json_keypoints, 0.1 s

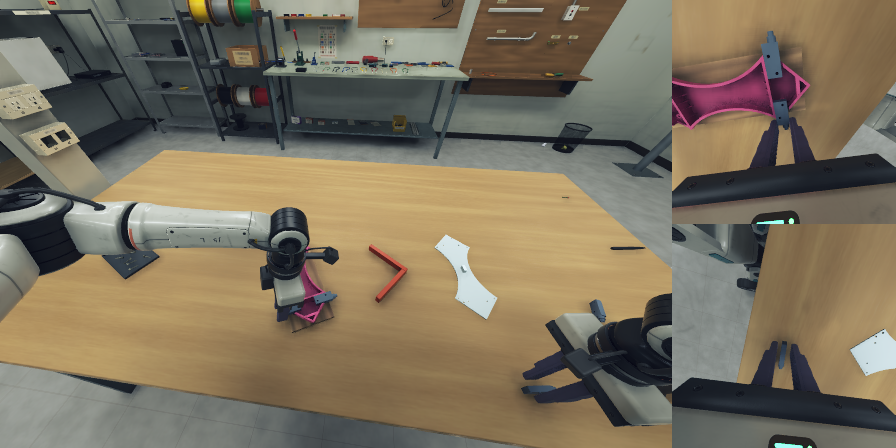R 242 -377 47, -1 1 -100, 100 1 -1, 24. L 393 129 39, -6 21 -98, -94 -35 -2, 21. Base. Head 0 44. Camera 152 0 552, 72 0 -69, 0 -100 0
{"right": {"points": [242.9, -377.8, 167.5, 220.3, -377.3, 47.6, 264.1, -376.8, 47.3]}, "left": {"points": [399.3, 104.2, 156.1, 373.3, 122.0, 38.5, 411.8, 136.2, 39.3]}, "base": [0.0, 0.0, 0.000], "head": [-0.002, 0.766]}

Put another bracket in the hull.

{"left": {"points": [400.3, 104.4, 153.1, 378.2, 123.5, 35.6, 408.9, 134.7, 36.2]}, "base": [0.1, 0.0, 0.000]}
